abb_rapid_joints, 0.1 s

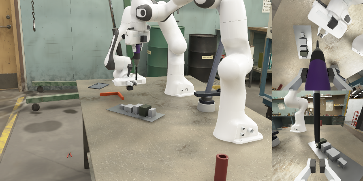R joints -14 27 7 145 73 89 9, 391 -190 885, -17 98 0, 98 17 0, 7. L joints 47 10 11 105 -2 65 11, 381 -155 1100, 1 -1 -100, -75 -66 0, 37. Camera 793 1524 1346, -23 -93 -27, -97 23 1
T_ROB_R: MoveAbsJ [-13.6,26.9,7.3,144.7,72.7,89.2,9.1], vmax, fine, tool0;
T_ROB_R: g_MoveTo 7.5;
T_ROB_L: MoveAbsJ [47.5,10.1,11.3,104.7,-2.3,65.2,11.1], vmax, fine, tool0;
T_ROB_L: g_MoveTo 36.9;

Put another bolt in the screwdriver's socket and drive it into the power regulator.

T_ROB_R: g_MoveTo 8.7;
T_ROB_L: MoveAbsJ [47.5,10.0,11.3,104.6,-2.3,65.3,11.1], vmax, fine, tool0;
T_ROB_L: g_MoveTo 0.0;
